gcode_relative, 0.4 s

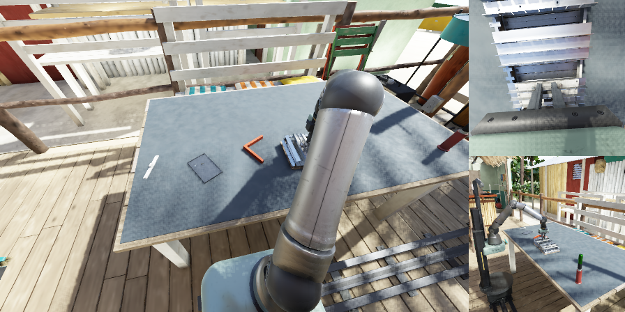R 511 -328 77, 0 0 -100, -100 9 0, 17. Base. Camera 10 134 630, 66 -14 -74, -20 -98 0

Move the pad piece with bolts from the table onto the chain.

G91 G1 X0.0 Y-0.2 Z-3.1 A0.0 B0.0 C0.0 S11.1
